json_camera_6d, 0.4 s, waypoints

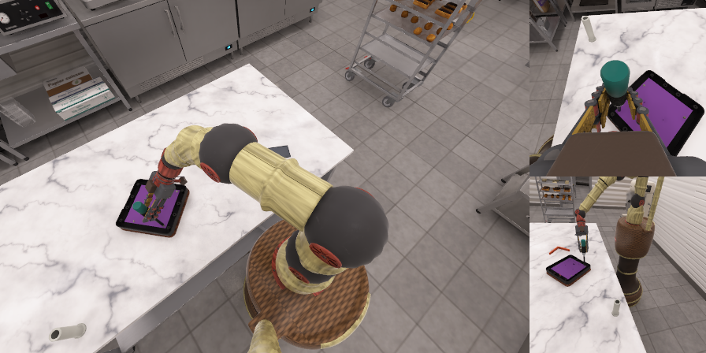R -449 139 867, -54 74 41, -63 -68 38, 33. Base. Camera 1031, 0 -48 -88
{"arm": {"position": [-0.449, 0.139, 0.867], "rotation": [-0.557, 0.046, -0.829, -0.629, -0.676, 0.385], "gripper": 0.033}, "base": [0.000, 0.000, 0.000]}

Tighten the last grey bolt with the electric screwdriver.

{"arm": {"position": [-0.449, 0.146, 0.874], "rotation": [-0.557, 0.044, -0.829, -0.629, -0.674, 0.387], "gripper": 0.020}, "base": [0.000, 0.000, 0.000]}
